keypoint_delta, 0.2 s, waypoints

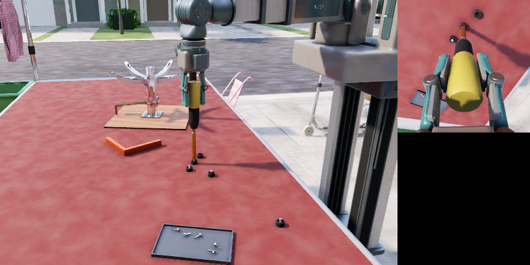R -14 266 929, 0 100 0, 89 0 46, 34. Base. Camera 456, 0 36 93, 100 0 0

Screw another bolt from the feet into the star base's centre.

R504500499509500536490500465 B500500500
